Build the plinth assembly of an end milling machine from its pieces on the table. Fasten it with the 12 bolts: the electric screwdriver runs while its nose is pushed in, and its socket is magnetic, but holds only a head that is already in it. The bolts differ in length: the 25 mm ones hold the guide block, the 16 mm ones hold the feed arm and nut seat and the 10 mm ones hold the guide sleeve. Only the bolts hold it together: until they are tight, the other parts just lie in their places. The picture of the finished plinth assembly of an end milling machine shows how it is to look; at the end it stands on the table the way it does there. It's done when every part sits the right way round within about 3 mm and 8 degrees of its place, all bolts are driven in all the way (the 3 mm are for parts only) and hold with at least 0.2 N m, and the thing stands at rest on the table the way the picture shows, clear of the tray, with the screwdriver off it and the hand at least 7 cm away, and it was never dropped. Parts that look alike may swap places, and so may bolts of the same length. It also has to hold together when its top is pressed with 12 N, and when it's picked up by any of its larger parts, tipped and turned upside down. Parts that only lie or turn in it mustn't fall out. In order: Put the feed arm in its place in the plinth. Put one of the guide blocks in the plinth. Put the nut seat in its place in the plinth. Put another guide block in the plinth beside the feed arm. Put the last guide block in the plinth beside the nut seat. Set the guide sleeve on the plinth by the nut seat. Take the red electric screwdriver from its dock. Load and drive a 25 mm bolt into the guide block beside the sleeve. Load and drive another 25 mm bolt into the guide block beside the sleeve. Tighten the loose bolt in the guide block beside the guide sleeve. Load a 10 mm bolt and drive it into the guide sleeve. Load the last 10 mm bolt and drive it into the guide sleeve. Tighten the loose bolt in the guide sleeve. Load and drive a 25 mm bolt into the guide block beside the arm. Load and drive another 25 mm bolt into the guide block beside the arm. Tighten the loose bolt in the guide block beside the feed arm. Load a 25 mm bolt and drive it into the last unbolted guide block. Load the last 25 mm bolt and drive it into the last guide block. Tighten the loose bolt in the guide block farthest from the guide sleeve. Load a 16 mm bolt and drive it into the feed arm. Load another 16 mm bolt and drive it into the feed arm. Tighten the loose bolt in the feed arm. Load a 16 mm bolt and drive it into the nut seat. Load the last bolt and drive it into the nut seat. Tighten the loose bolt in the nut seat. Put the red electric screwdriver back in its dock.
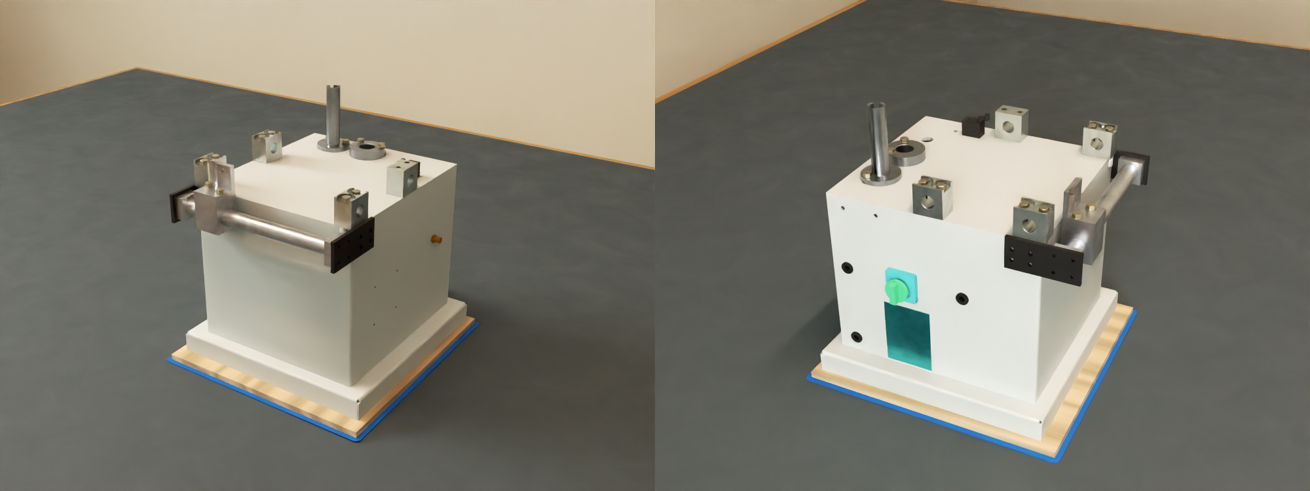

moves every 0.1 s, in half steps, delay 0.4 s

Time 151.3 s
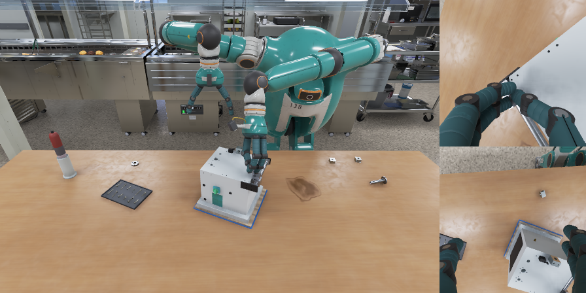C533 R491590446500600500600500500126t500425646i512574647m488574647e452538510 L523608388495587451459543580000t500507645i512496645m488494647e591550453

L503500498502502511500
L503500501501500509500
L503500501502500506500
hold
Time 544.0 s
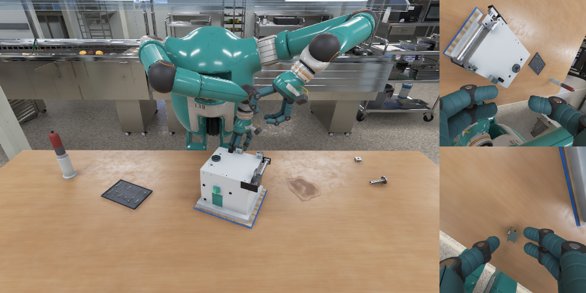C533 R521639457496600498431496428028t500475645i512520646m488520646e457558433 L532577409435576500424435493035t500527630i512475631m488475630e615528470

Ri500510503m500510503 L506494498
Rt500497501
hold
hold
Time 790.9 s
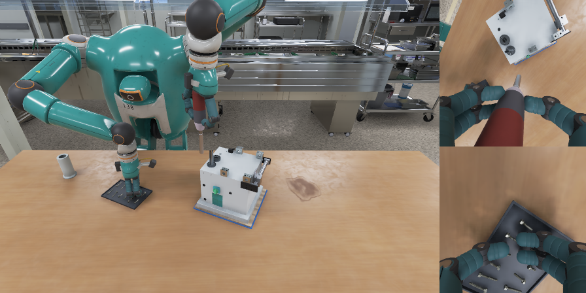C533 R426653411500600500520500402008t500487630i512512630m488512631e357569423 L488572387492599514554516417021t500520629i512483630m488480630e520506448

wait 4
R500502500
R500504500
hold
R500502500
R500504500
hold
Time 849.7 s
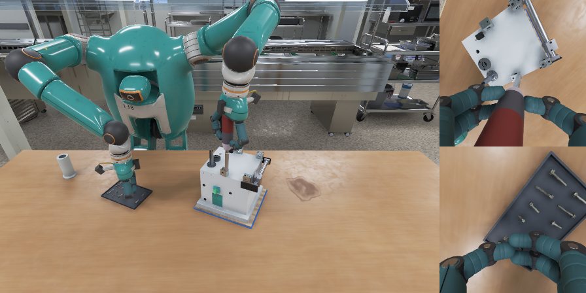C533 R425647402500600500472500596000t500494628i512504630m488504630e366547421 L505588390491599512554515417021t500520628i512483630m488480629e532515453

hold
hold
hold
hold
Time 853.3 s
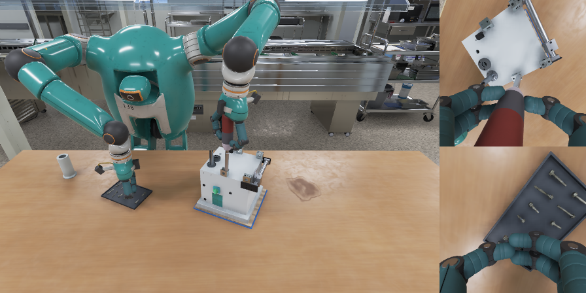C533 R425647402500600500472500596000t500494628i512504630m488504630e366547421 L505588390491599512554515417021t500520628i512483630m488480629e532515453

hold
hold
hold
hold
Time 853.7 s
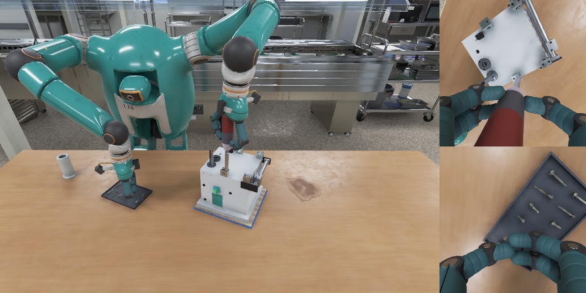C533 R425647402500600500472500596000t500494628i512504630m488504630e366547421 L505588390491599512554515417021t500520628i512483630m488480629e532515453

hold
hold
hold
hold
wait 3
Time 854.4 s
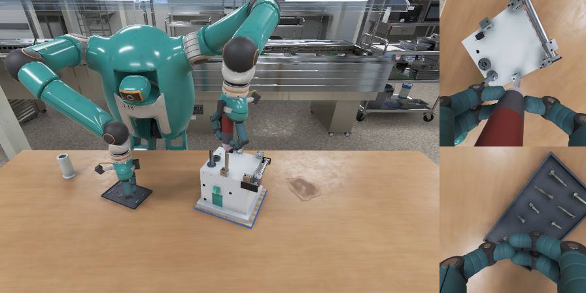C533 R425647402500600500472500596000t500494628i512504630m488504630e366547421 L505588390491599512554515417021t500520628i512483630m488480629e532515453

hold
hold
hold
hold
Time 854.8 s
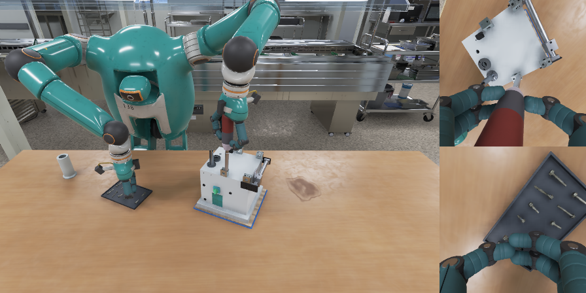C533 R425647402500600500472500596000t500494628i512504630m488504630e366547421 L505588390491599512554515417021t500520628i512483630m488480629e532515453

hold
hold
hold
hold
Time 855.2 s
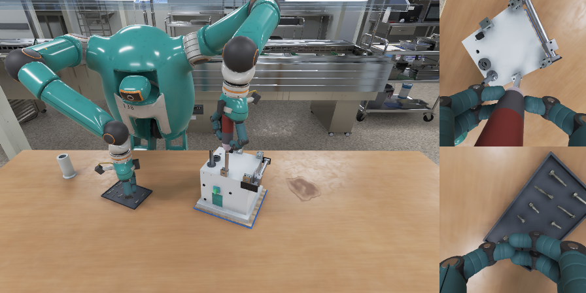C533 R425647402500600500472500596000t500494628i512504630m488504630e366547421 L505588390491599512554515417021t500520628i512483630m488480629e532515453

hold
hold
hold
hold
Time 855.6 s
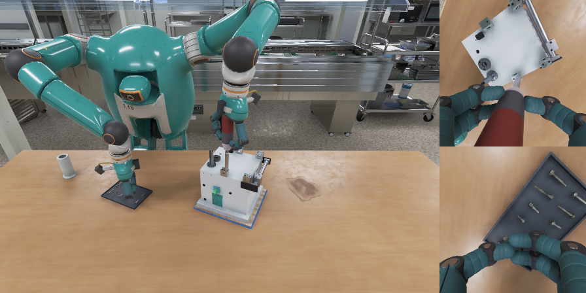C533 R425647402500600500472500596000t500494628i512504630m488504630e366547421 L505588390491599512554515417021t500520628i512483630m488480629e532515453

hold
R505496497500492493500 L500500500
R513490494502478484500 L500494500
R522482490501460473500 L500484500
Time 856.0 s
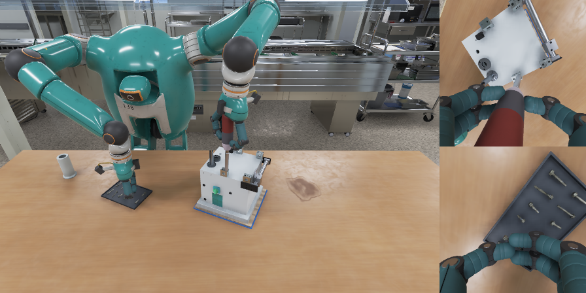C533 R425647402500600500472500596000t500494628i512504630m488504630e366547421 L505588390491599512554515417021t500520628i512483630m488480629e532515453

R533474488500446461500 L499474498
R538468484495438453500 L490466499i500512493
R539466483490436449500 L476472500
R541468482486436447500 L455478497
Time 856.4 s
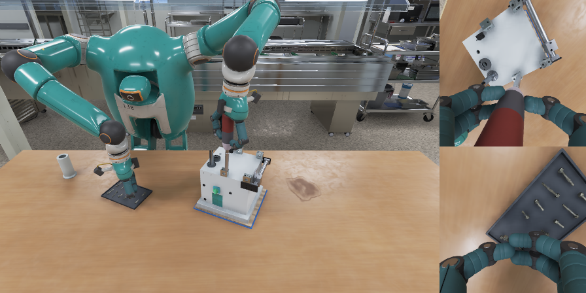C533 R428645401511599502457503590000t500494628i512504630m488504630e361549421 L505588390491599512554515417021t500520629i512483630m488480629e532515453

R540472480480438446500 L439482495
R541474482472442444500 L427488496
R542472484468446445500 L423490496
R542472487464448442500 L420490496
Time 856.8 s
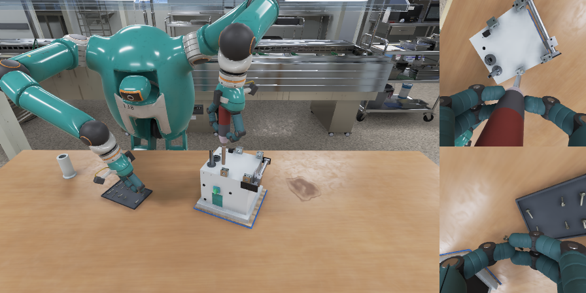C533 R438637397543590509426529561000t500494628i512504630m488504630e349558422 L500581389491599512554515417021t500520629i512483630m488480629e530512452

R542472487460452440500 L420488496
R540472485455460441500 L423488496
R542468487453464440500 L427486496
R544470487449470438500 L445490496e463488484
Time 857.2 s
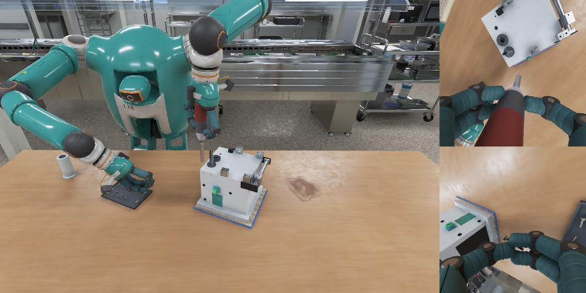C533 R446632394568572514427564525000t500494628i512504630m488504630e345570425 L486579389491599512554515417021t500520629i512483630m488480629e525511449

R546472486447476439500 L464494497
R543474485446482440500 L483496499
R543474485447488442500 L494496499
R535484491458492456500 L500500500
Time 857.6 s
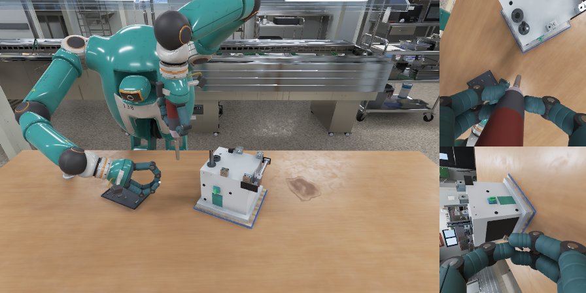C533 R456624391589542519461590481000t500494628i512504630m488504630e348588430 L470577388492599512554515417021t500520629i512483630m488480629e516509444

R524488496471496471500
R511492498484500484500
hold
R500500500499500498500
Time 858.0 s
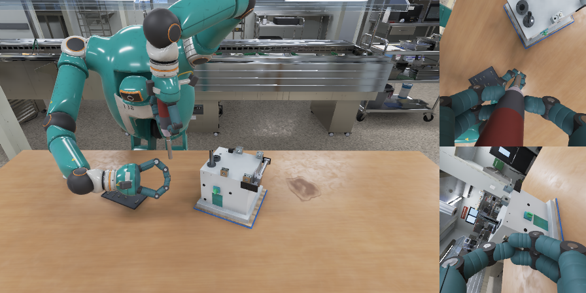C533 R465618388597509521504583445000t500494628i512504630m488504630e363600436 L467576387491599512554515417021t500520629i512483630m488480629e512507442

hold
hold
hold
hold
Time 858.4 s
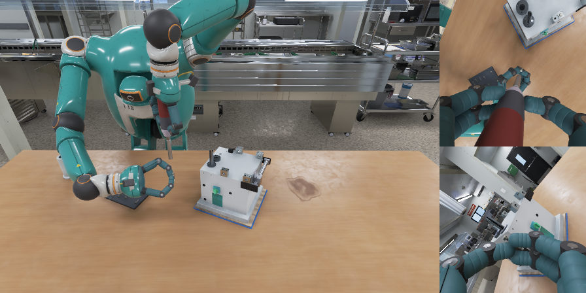C533 R467616388598501521513576437000t500494628i512504630m488504630e370601437 L467577387491599512554515417021t500520629i512483630m488480629e512507442

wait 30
Li500512492
hold
hold
hold
hold
hold
hold
hold
hold
hold
hold
hold
hold
hold
L500502500m500509496
L499506498
L499514498500498500500
L502522499500496500500
L503526501500496500500
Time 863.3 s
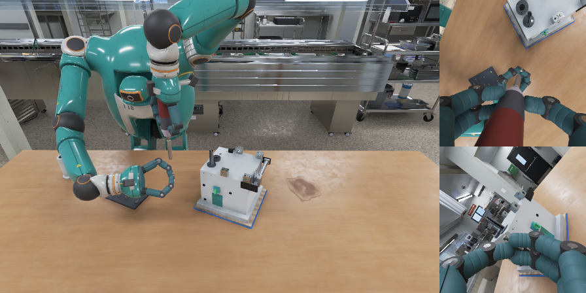C533 R467616388598501521513576437000t500494628i512504630m488504630e370601437 L467577387491599512554515417021t500520629i512483630m488480629e512508442

L501526502500496500500
R500500500 L500520500500496500500
L500514500
L499508498
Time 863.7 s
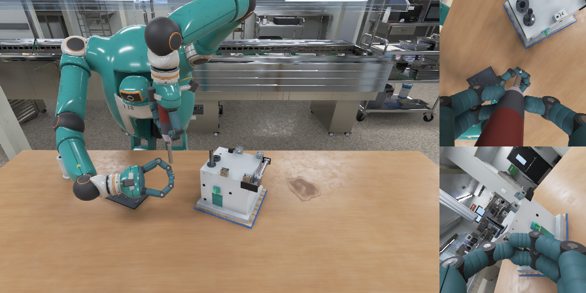C533 R467617388598501521513576437000t500494628i512504630m488504630e370601437 L467581387491599512556515418021t500520629i512483630m488480629e513509441

hold
L500498500
hold
Lt500488494
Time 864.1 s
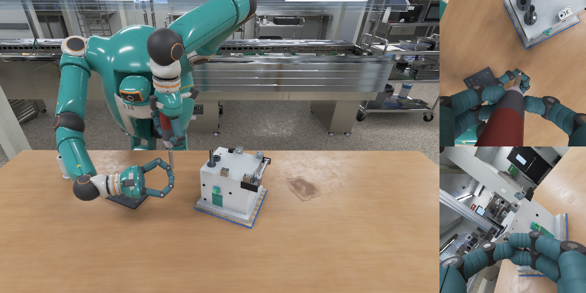C533 R467617388598501521513576437000t500494628i512504630m488504630e370601437 L467585387491599512557515419021t500520629i512483630m488480629e513510441

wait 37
L500504500500496500500
L501510502500492500500
L501512502
L502510499
L502510499
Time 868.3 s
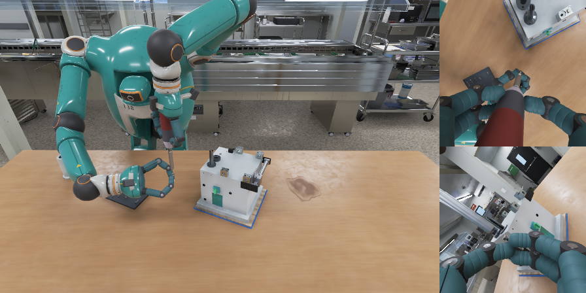C533 R467617388598501521513576437000t500494628i512504630m488504630e370601437 L467585387491599512558515420021t500520629i512483630m488480629e513511440

L502508499
L500504500
L500502500
L500502500500494500500
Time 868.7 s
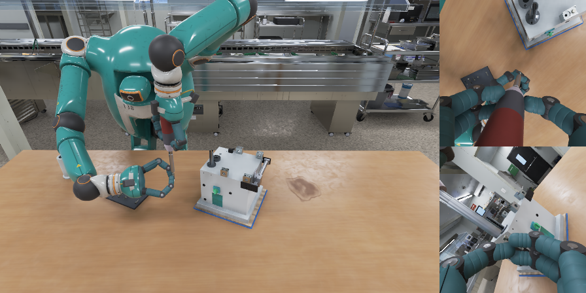C533 R467617388598501521513576437000t500494628i512504630m488504630e370601437 L467588387490599512560515421021t500520629i512483630m488480629e513511440

L500502500500490500500
L501500497500502500500
L501500497500518500500
L500500500500506500500
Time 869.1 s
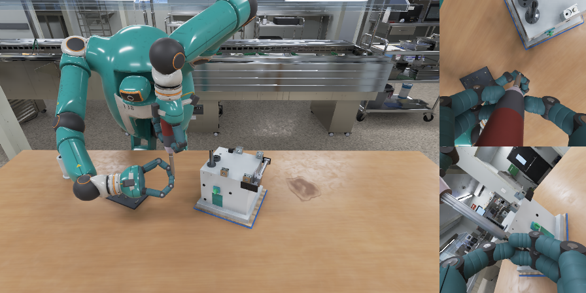C533 R467617388598501521513576437000t500494628i512504630m488504630e370601437 L467589387490599512561515422021t500520629i512483630m488480629e513512440

L498498504500484500500
L499498503500492500500
L503500501500516500500
L503502501500512500500
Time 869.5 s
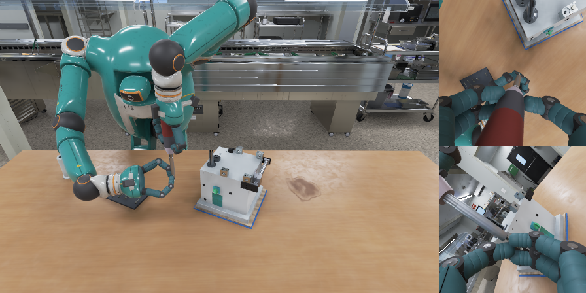C533 R467617388598501521513576437000t500494628i512504630m488504630e370601437 L467590387491599512559515420021t500519629i512483630m488480629e513513439

L502500499500490500500
L500500500500490500500
L500500500500506500500
L499500498500506500500
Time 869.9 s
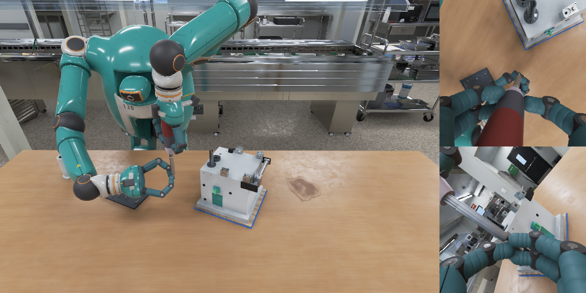C533 R467617388598501521513576437000t500494628i512504630m488504630e370601437 L467590387491599512557515420021t500519629i512483630m488480629e514513440

L500500500500496500500e494494502
Re502494499
Le497494502
Re489520498 L499510503
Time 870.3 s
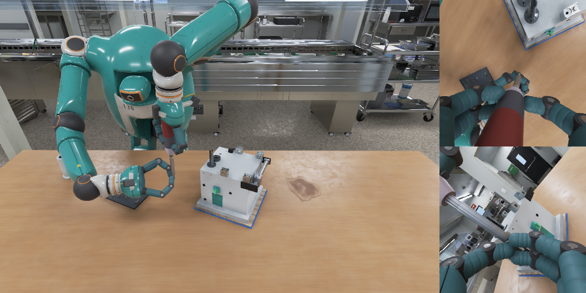C533 R467617388598501521513576437000t500494628i512504630m488504630e370601437 L467590387490599512559515421021t500519629i512483630m488480629e514513439

L499482498497502499500
L499500503
L500486500
L500488500
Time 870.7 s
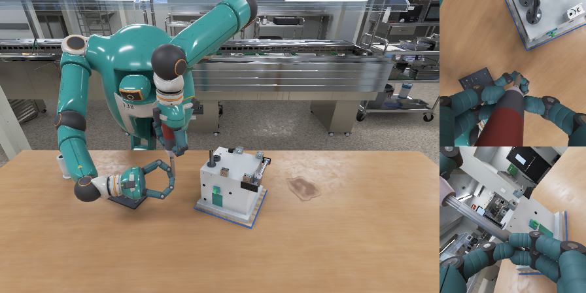C533 R467616387598501521513576436000t500494629i512504630m488504630e371599437 L467589387490599511561515422021t500519629i512483630m488480630e514512440

L498490501
hold
L500494500
hold
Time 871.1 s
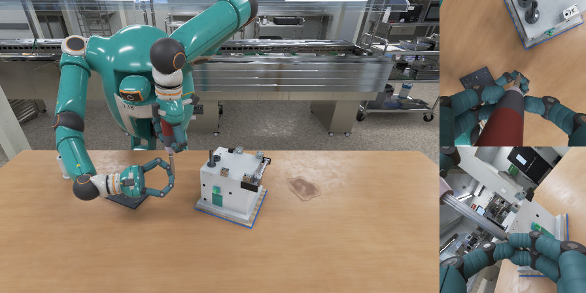C533 R467616388598501521513576437000t500494629i512504630m488504630e370600437 L467589387490599512560515421021t500519629i512483630m488480630e514512440

hold
hold
hold
hold
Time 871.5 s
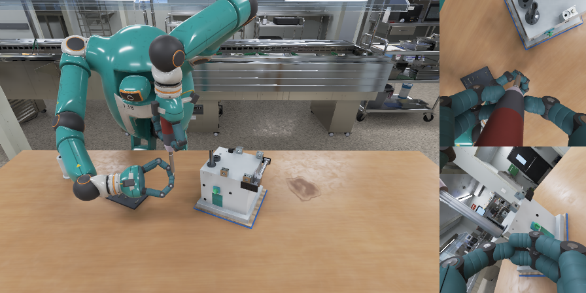C533 R467616388598501521513576437000t500494629i512504630m488504630e370600437 L467588387491599512560515421021t500519629i512483630m488480630e514512440

hold
hold
hold
hold
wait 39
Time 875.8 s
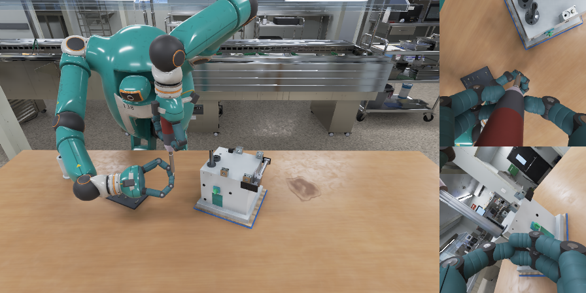C533 R467617388598501521513576437000t500494629i512504630m488504630e370600437 L467588387490599512560515421021t500519629i512483630m488480630e514512440

hold
hold
Lt500489494
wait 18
Rt500499500i500501500m500501500 L500496500
Rt500498500i500503500m500503500 L500492500
Rt500489501i500511500m500512500 L500484500
Rt500496501i500505501m500505501 L500476500
Rt500490501i500511501m500510501 L500474500
R498502501t500498500i500504501m500503501 L503476501e497486507
R492504498t500490500i500511500m500511500 L518478502
R484504498t500499500i500502500m500502500 L538482506500502500500
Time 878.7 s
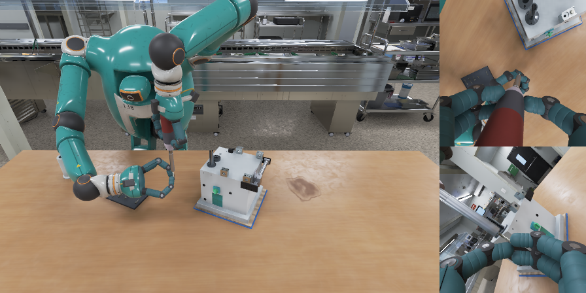C533 R467617388598501521513576437004t500488629i512509630m488510630e370600437 L467586387490599512560515421021t500519629i512483630m488480630e514511441

R473510499496500505500t500494501i500506500m500506500 L563486508500504500500
R464512500490500514500t500503500i500496500m500496500 L582486510500506500500
R451516506476500528500t500505499i500498499m500499499 L593486513500506500500
R443520512464498543500t500508497i500495498m500496498 L595490513500506500500
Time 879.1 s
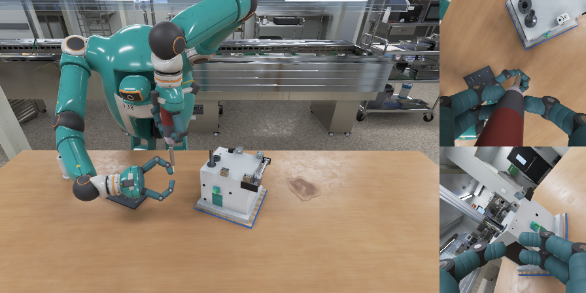C533 R466617388598501521513576437016t500483630i512516631m488516631e370600437 L469581387490599511560515421021t500519629i512483630m488480630e514509442

R437524518456496553500t500510495i500494497m500494497 L589494510502506499500
R438524520454492560500t500510494i500493496m500492496 L578498508502506499500e528506524
R440526521455488562500t500507496i500494497m500494497e432420471 L554506505
R441522523456484563500t500503499i500496499m500496499 L528512503i500513491e508502509
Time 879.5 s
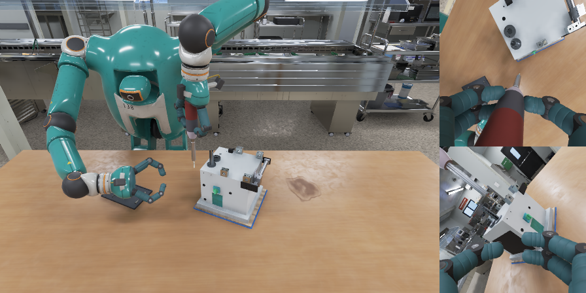C533 R459620388597514520505571430018t500482630i512517631m488518631e360601436 L485578389491599512557515419021t500519629i512483630m488480630e524510448

R439546531462482566500t500492506i500503504m500503504e471432467 L511532502
R444504513459476564500m500504504 L498496494496502501500e497488507
R439550531472474569500i500504503e515446468
R444506513468472567500 Le496486508
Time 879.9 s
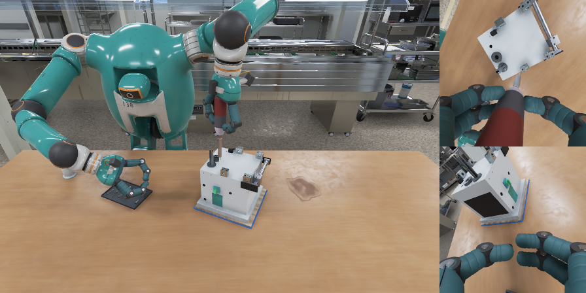C533 R444627392577563511483537408000t500494624i512510627m488510627e339584432 L502579391491599513554516417021t500519629i512483630m488480630e532514453

R435542529476472572500
R442518517476470569500
R449534525486474562500
R462534518490480550500
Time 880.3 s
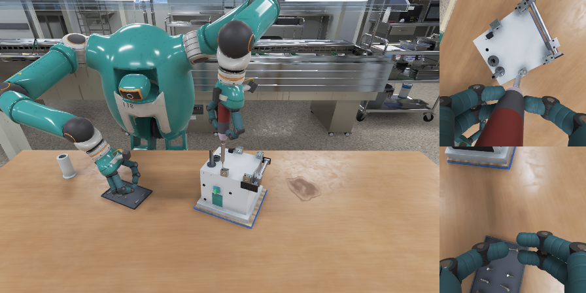C533 R430634397537593500490503401010t500486630i512513630m488513630e341569426 L502580391491599512553515417021t500519628i512483630m488479630e532514453

R478526510495486532500 L500498500
R490518507498494516500
R497510502
hold
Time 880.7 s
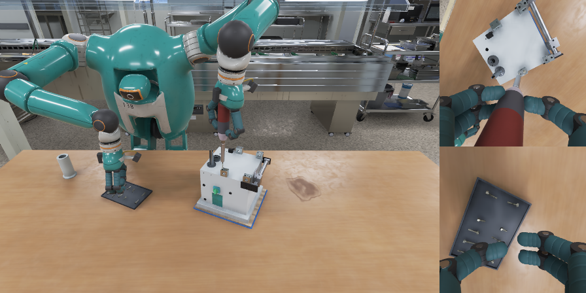C533 R416641401492599488512489401011t500485630i512513631m488514630e352562423 L503582391491599513553515417021t500519628i512483630m488479630e531513454

hold
hold
hold
hold
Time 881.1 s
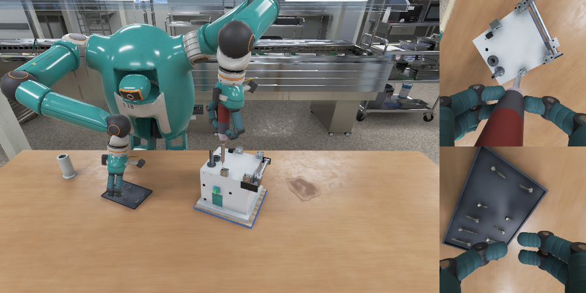C533 R414645402482597486517489402011t500485630i512513631m488514630e355563423 L503581391491599513553515417021t500519628i512483630m488479630e531513454

hold
Lt500489495
hold
hold
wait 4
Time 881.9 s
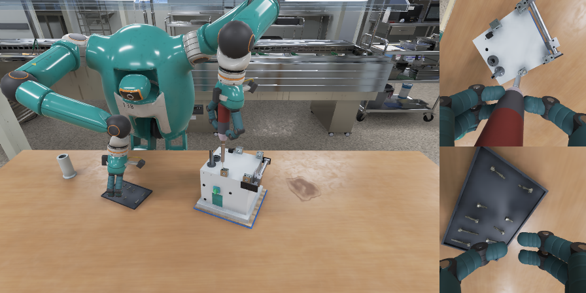C533 R414645402482597486517490402011t500485630i512513631m488514630e355563423 L503582391491599513553515417021t500519628i512483630m488479630e531513454

hold
hold
hold
hold
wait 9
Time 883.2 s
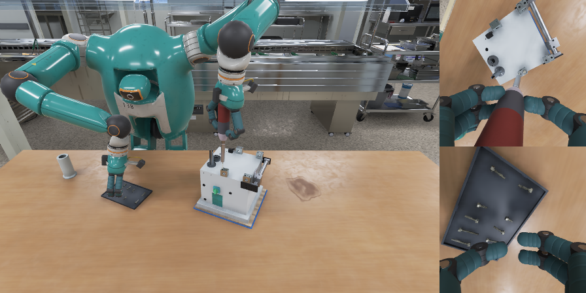C533 R414645402482597486517490402011t500485630i512513631m488514630e355563423 L503582391491599513553515417021t500519628i512483630m488479630e531513454

hold
hold
hold
hold
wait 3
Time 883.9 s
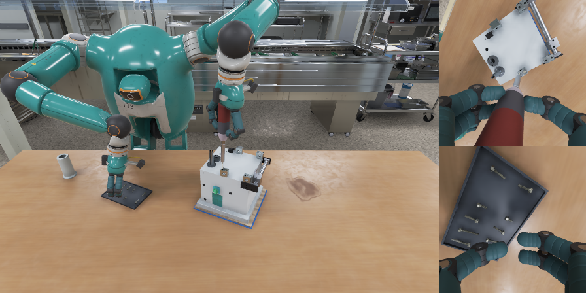C533 R414645402482597486517490402011t500485630i512513631m488514630e355563423 L503582391491599513553515417021t500519628i512483630m488479630e531513454

hold
hold
hold
hold
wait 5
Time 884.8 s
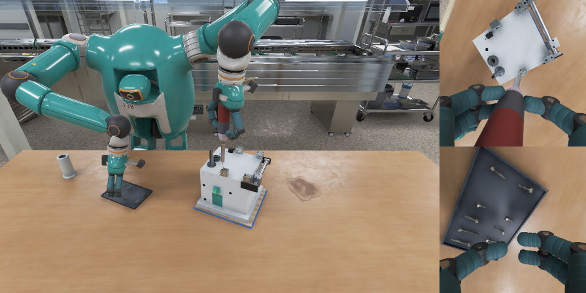C533 R414645402482597486517490402011t500485630i512513631m488514630e355563423 L503582391491599513553515417021t500519628i512483630m488479630e531513454

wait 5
L499500498
L499500496
hold
L500500500
L498502501
L498504501
